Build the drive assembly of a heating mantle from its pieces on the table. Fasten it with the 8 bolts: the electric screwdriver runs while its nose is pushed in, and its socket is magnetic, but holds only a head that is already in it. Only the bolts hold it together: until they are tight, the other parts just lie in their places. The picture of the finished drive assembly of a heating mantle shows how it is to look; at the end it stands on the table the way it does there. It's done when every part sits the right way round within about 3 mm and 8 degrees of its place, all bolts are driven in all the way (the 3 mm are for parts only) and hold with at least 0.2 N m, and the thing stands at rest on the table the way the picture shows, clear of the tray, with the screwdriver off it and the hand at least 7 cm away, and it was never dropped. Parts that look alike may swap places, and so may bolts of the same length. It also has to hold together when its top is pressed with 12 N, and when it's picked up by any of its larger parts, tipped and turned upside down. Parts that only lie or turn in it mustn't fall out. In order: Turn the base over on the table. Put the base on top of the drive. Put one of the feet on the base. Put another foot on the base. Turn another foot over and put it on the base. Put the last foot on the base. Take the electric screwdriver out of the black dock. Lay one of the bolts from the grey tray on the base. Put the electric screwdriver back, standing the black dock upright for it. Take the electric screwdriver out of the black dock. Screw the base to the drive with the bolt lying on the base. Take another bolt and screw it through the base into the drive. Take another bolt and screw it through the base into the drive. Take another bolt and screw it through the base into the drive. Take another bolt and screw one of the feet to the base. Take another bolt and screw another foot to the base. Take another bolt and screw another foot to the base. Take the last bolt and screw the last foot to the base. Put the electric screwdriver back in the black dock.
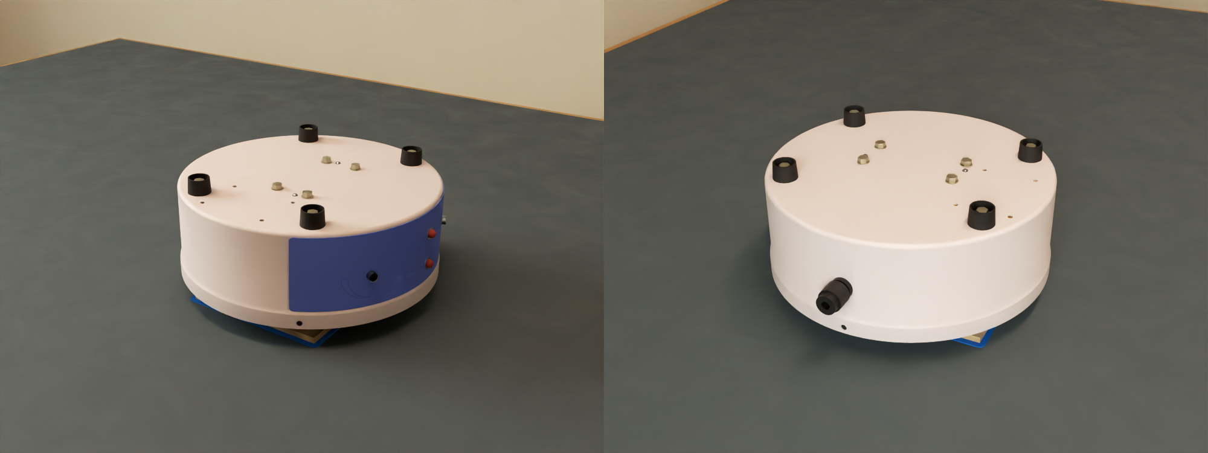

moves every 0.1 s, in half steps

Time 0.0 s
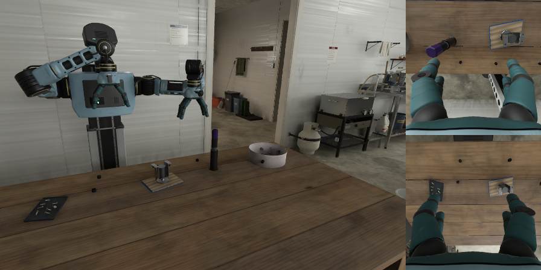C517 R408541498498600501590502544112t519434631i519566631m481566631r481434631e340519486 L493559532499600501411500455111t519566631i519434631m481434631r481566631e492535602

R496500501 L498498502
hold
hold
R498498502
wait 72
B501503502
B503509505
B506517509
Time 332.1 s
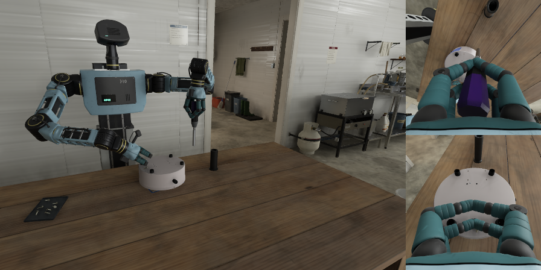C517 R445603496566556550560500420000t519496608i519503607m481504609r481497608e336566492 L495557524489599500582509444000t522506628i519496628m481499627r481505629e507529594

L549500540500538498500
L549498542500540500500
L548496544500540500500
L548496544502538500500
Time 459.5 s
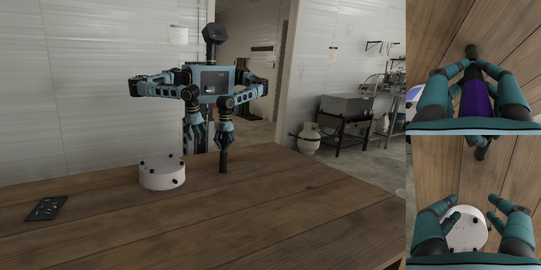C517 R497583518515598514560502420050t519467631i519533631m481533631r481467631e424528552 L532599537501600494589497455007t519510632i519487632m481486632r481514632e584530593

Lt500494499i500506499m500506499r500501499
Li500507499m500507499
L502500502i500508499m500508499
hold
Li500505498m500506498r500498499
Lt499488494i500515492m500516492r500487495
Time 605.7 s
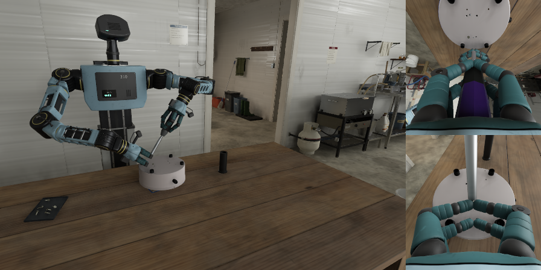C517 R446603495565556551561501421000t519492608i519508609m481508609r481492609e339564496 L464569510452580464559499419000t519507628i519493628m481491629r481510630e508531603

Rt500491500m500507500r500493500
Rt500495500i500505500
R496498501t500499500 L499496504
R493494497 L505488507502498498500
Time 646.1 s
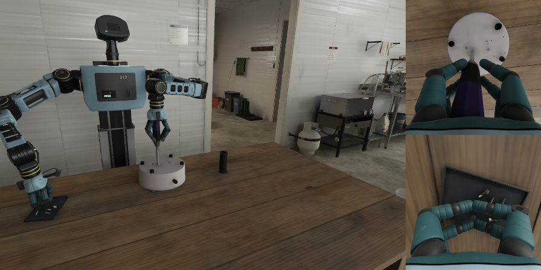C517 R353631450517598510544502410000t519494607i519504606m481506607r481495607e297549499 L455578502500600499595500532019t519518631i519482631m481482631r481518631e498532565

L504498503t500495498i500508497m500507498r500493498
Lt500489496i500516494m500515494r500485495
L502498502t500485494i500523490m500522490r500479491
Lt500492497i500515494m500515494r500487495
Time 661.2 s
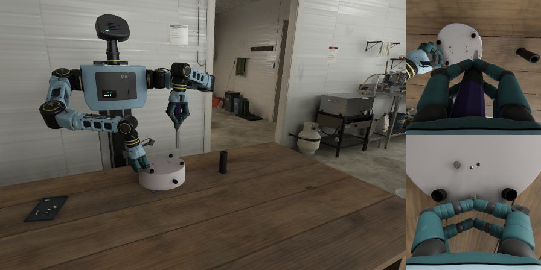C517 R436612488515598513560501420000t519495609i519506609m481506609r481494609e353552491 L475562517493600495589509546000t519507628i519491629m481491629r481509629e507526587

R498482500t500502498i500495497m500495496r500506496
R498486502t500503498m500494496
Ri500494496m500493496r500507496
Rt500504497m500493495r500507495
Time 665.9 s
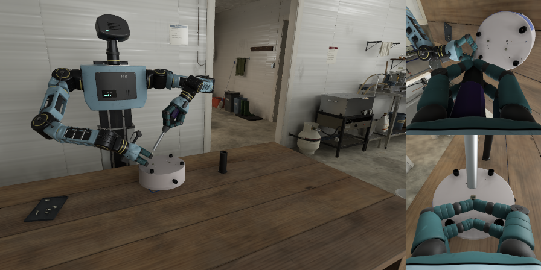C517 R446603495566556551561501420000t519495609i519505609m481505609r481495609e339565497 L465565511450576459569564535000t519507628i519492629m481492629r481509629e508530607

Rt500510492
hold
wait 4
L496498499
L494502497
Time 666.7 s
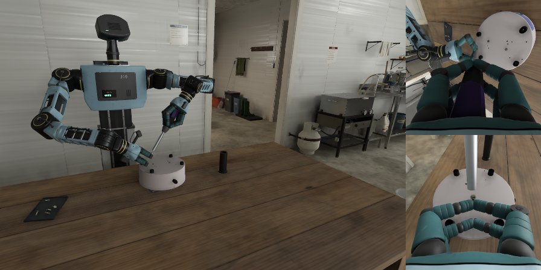C517 R446603495566556551561501420000t519495609i519505609m481505609r481495609e339565497 L465565511450576459569564535000t519507628i519492629m481492629r481509629e508530607

L493508495
R496498501 L493510495
L493510497496508497500
L494506501489520494500
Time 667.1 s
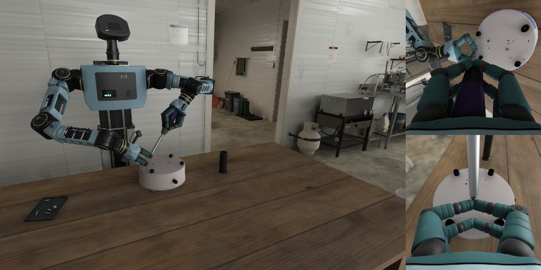C517 R446603495566556550561501420000t519495609i519505609m481505609r481495609e339565497 L464567509449576460570564532000t519507628i519492629m481492629r481509629e508531605

L495502503482530488500
L495498503479536484500
L494498501479538484500
L494496499479538484500
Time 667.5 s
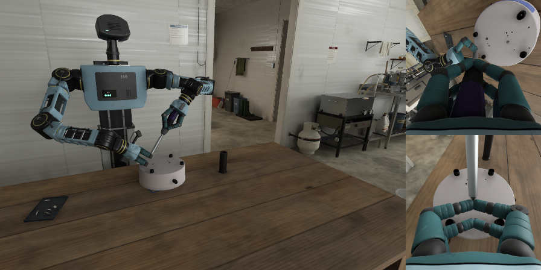C517 R445603495566556550561501420000t519495609i519505609m481505609r481495609e339565497 L464568510448576461579560511000t519507628i519492629m481492629r481509629e508532605

L496496499479538484500
L496498499479538484500
L498498500479538484500
L498500502479538484500
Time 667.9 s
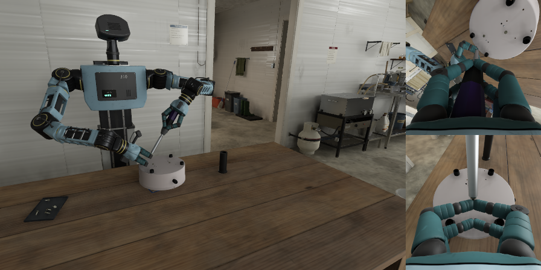C517 R445603495566556551561501420000t519495609i519505609m481505609r481495609e339565497 L464568510447576464584552485000t520507628i519492629m481492629r481509629e508533603

L498500502479538484500
L498498502479538484500
L496498501479538484500
L496494501479538484500
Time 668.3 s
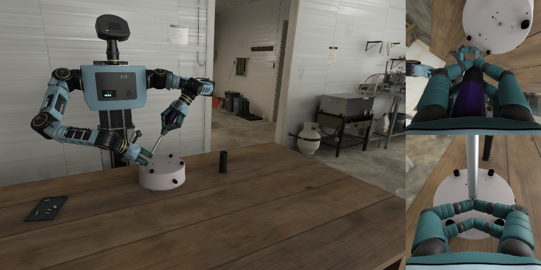C517 R446603495566556551561501420000t519495609i519505609m481505609r481495609e339565497 L464568510446577466582539459000t520507628i519492629m481492629r481509629e508534602

L496496501479538484500
L496496501479538484500
L496498501479538484500
L496500499479538484500
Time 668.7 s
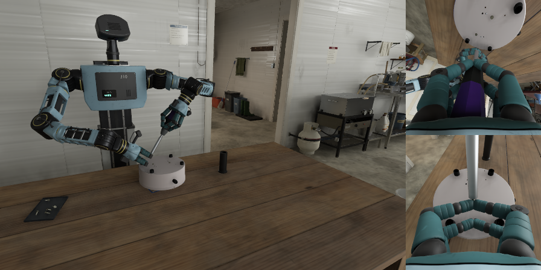C517 R446603495566556550561501420000t519495609i519505609m481505609r481495609e339565497 L464568509446578469571522434000t520507628i519492629m481492629r481509629e508534600

L496500499479538484500
L496500501479538484500
L496500501482532486500
L498498502487520491500
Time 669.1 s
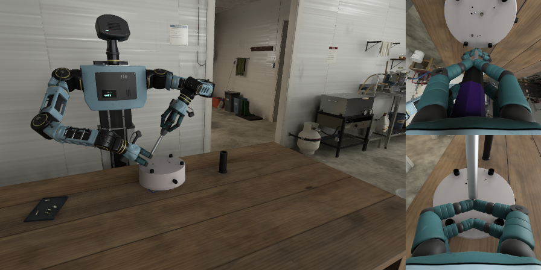C517 R445603495566556550561501420000t519495609i519505609m481505609r481495609e339565497 L464568509447580471556507418000t520507628i519492629m481492629r481509629e508535599

L498498502
hold
hold
hold
hold
Rt500510491
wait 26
Rt500507494i500490491m500489491r500511491
Rt500502499i500497498m500497498r500503498
Rt500498500i500502500m500502500r500498500
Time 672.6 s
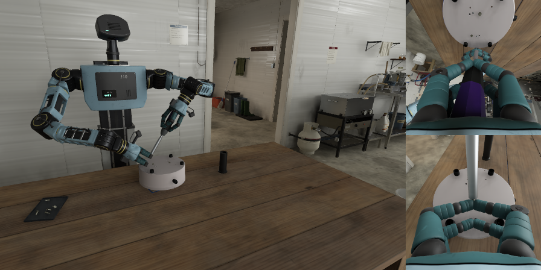C517 R445603495566556551561501420000t519495609i519505609m481505609r481495609e339565497 L464568509447580471555506417000t520507628i519492629m481492629r481509629e508535599

Rt500496500i500504500m500504500r500496500 L496498501
R498500502t500493500i500507500m500506499r500494499
Rt500489500i500509500m500508499r500492499
R498500502m500506500
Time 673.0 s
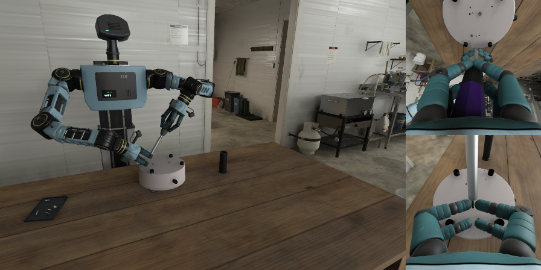C517 R446603495566556551561501420007t519488609i519511609m481511609r481489609e339565497 L464569509447580471555506417000t520507628i519492629m481492629r481509629e508535599

Rt500496500i500504500r500496500
R496496501t500501500 L500494502502500498500
R491492496m500501500 L503486505504496499500
R483484493t500501500 L505480505509490498500
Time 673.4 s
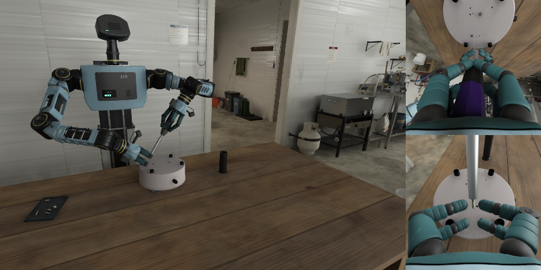C517 R446603495566556551561501420015t519484609i519515609m481514609r481485609e339565497 L464568509447580471555506417000t520507628i519492629m481492629r481509629e508535599

R478478488 L498478502517480495500
R476476487502500502500 L489482496524472494500
R474486485507506507500 L482486490528468493500
R474494487515514517500 L480488486528466491500
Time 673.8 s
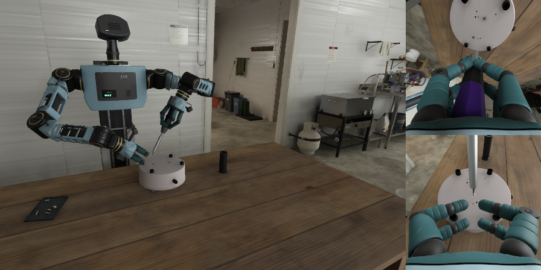C517 R442599493565557550560503420014t519485609i519515609m481515609r481485609e336564496 L463565509454585474567515428000t520507628i519492629m481492629r481509629e508534594

R467498483527526530500 L478490486526466491500
R457500479535536539500 L478492486524464490500
R448500476541546549500 L478494488524464490500
R443502477545550554500 L478496488522464490500
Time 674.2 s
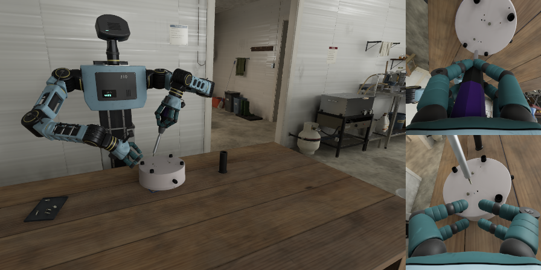C517 R436599490563560549543525414014t519485609i519515609m481515609r481485609e331561494 L461564507462590479580521444000t520507628i519492629m481493629r481508629e506533586

R442502474546554556500 L478496486522464490500
R444502473547558554500 L478496486520462490500
R446504473545558554500 L478496486521462488500
R446504473543560553500 L478498488519462487500
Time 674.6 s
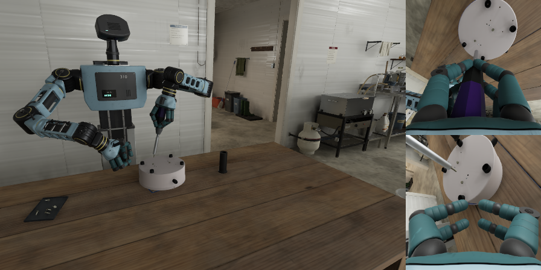C517 R425600485557568546494560420014t519485609i519515609m481515609r481485609e326558492 L457564504474595486593521470000t520507628i519492629m481493629r481508629e504531577

R444506473540562555500 L478500486517462487500
R444506473540564555500 L478502486517462487500
R446508473538564554500 L479502484515462485500
R448508472537564552500 L480506486515462487500
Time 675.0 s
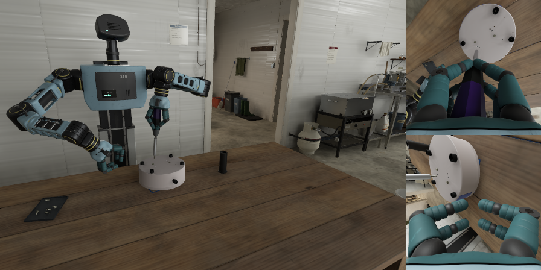C517 R416600481552574543451567444014t519485609i519515609m481515609r481485609e321554491 L454565501483598491598517492000t520507628i519492629m481493629r481508629e500530568

R447508471535566552500 L486514489511468488500
R445506471533568551500 L493524493508478491500
R444506475531570551500 L498532498
R446508475529570550500 L500532500500496498500
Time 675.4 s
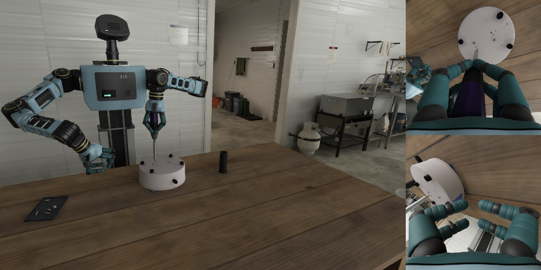C517 R406602475544581540414551492014t519485609i519515609m481515609r481485609e317551490 L452569499491600496599509511000t520507628i519492629m481493629r481508629e497530563

R448512474527572550500
R448514474525572550500t500499500i500501500m500501500r500499500
R444516473523574547500 L499500504500500500500
R442514472521574547500t500499500 L499498504
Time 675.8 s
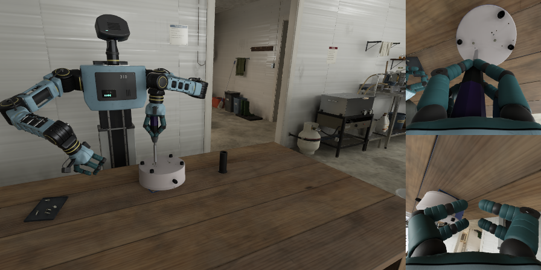C517 R399604470536586536409525533015t519485609i519515609m481515609r481485609e314548490 L452572499491600495599509512000t520507628i519492629m481493629r481508629e497531564

R442516472521576547500m500501500r500499500
R445516471519578547500t500499500i500501500m500501500r500499500
R446518473518578544500
R446520473514578543500t500499500i500501500m500501500r500499500
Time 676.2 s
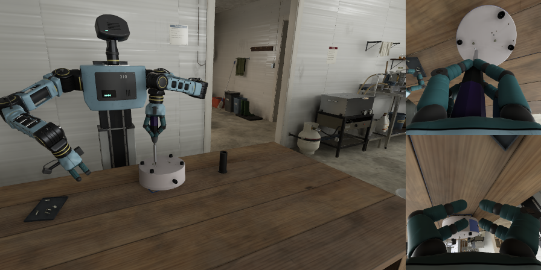C517 R388607464526591532437491577017t519483609i519516609m481516609r481484609e312546490 L452572499491600495599509512000t520507628i519492629m481493629r481508629e497531564

R446520473512580543500
R447520471510580543500t500499500i500501500m500501500r500499500
R447520471510582541500
R446522473508582540500t500499500i500501500m500501500r500499500
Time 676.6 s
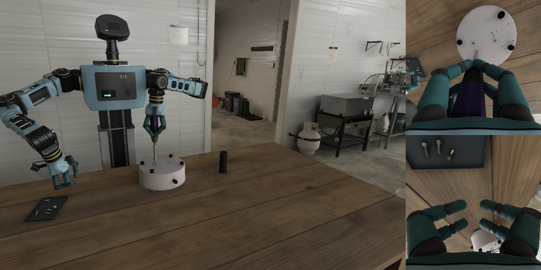C517 R379612458517594528485474595019t519482609i519517609m481517609r481483609e310545490 L452572499491600495599509512000t520507628i519492629m481493629r481508629e497531564

R446522475505582540500i500501500
R444520475503582539500t500499500i500501500m500501500r500499500
R444520473501582537500i500501500m500501500r500499500
R445520471501584537500t500499500i500501500m500501500r500499500
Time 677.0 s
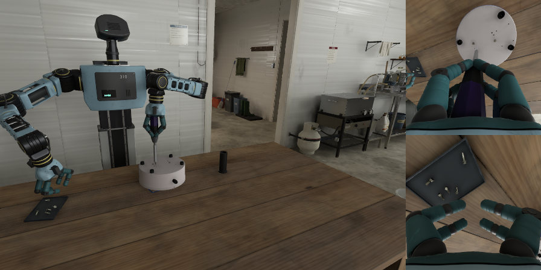C517 R369616452508597525540474588021t519481609i519518609m481518609r481482609e308544491 L452572499491600495599509512000t520507628i519492629m481493629r481508629e497531564

R448522472499584536500r500499500
R450522474495584536500t500499500i500501500m500501500r500499500
R454526477493584533500
R455528479492580531500
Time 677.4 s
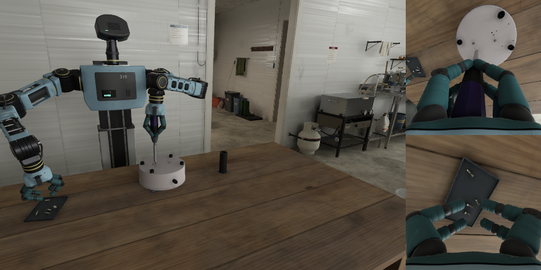C517 R360620446500598522578486561023t519481609i519519609m481519609r481481609e309545491 L452572499491600495599509512000t520507628i519492629m481493629r481508629e497531564

R461536482493564525500
R470542488495544517500
R483542493496524509500
R490534498
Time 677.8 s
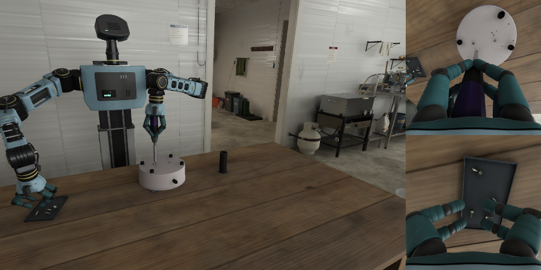C517 R352628442493598520596501527023t519480609i519520609m481520609r481481609e311547491 L452572499491600495599509512000t520507628i519492629m481493629r481508629e497531564

R498520502
hold
R500500502
hold
hold
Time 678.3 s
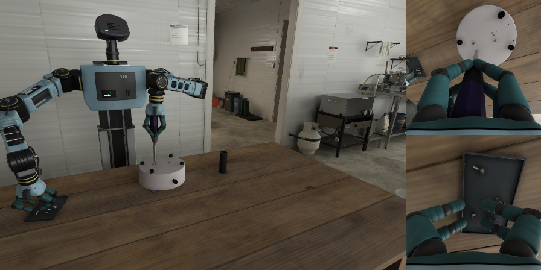C517 R352631442493598520597502526023t519480609i519520609m481520609r481481609e312548491 L452572499491600495599509512000t520507628i519492629m481493629r481508629e497531564

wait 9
L502498500
L502500500
L502504500
L502506502
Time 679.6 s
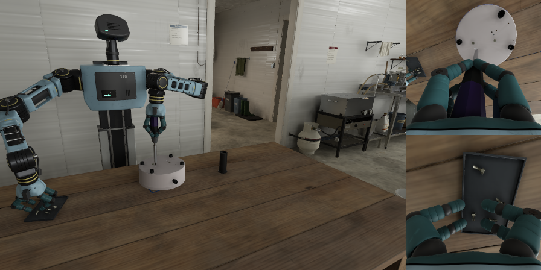C517 R352631442493598520597502526023t519480609i519520609m481520609r481481609e312548491 L452572498491600495599509512000t520507628i519492629m481493629r481508629e497531564

L502508502
L500506502
L500504502
L499502504
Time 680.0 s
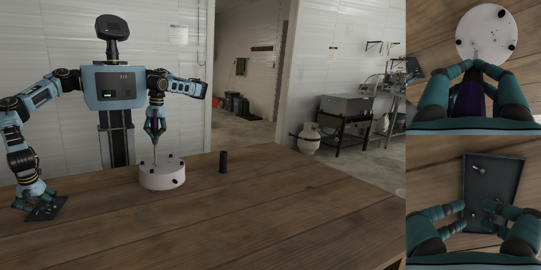C517 R352631442493598520597502526023t519480609i519520609m481520609r481481609e312548491 L452574498491600496599509512000t520507628i519492629m481493629r481508629e497532564

L499502504
hold
hold
L500498502
L502500502
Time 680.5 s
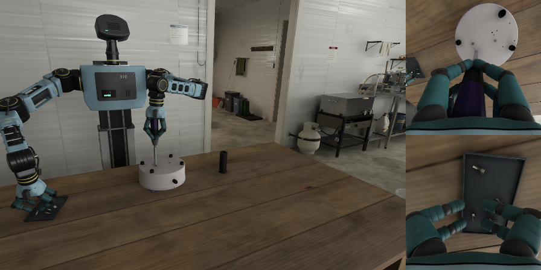C517 R352631442493598520597502526023t519480609i519520609m481520609r481481609e312548491 L452575498491600495599509512000t520507628i519492629m481493629r481508629e497532564

hold
hold
hold
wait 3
Le496510497
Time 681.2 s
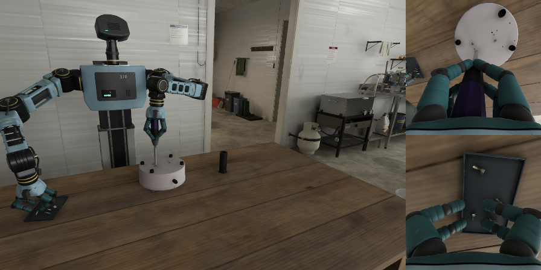C517 R352631442493598520597502526023t519480609i519520609m481520609r481481609e312548491 L452575498491600495599509512000t520507628i519492629m481493629r481508629e497532564

hold
hold
hold
hold
